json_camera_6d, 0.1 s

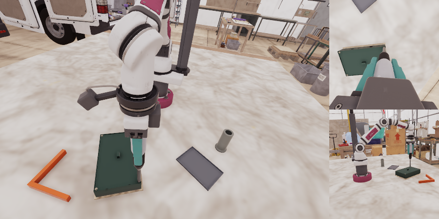R -60 100 357, -9 77 63, 3 63 -78, 34. Camera 1258, 10 -78 -62
{"arm": {"position": [-0.060, 0.100, 0.357], "rotation": [0.995, 0.052, 0.081, 0.030, 0.630, -0.776], "gripper": 0.034}}

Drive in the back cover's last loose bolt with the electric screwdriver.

{"arm": {"position": [-0.060, 0.101, 0.358], "rotation": [0.996, 0.048, 0.078, 0.030, 0.628, -0.778], "gripper": 0.000}}
